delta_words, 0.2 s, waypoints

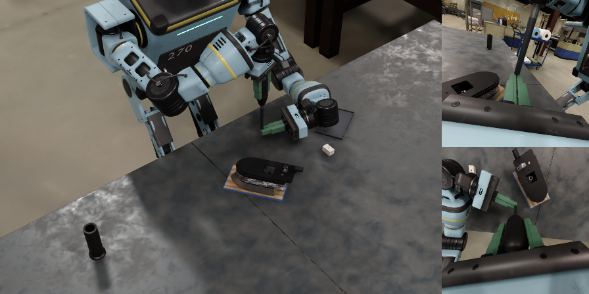R 75 1114 1405, 1 100 -1, -57 0 -82, 35. L 84 1273 1408, -96 8 -27, -27 0 96, 1. Base. Camera 2164, -3 69 72, 100 4 0

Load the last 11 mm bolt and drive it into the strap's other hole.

R right 0 tipaway 0 close 35 L up 1 away 1 tipaway 0 close 1 B500500500
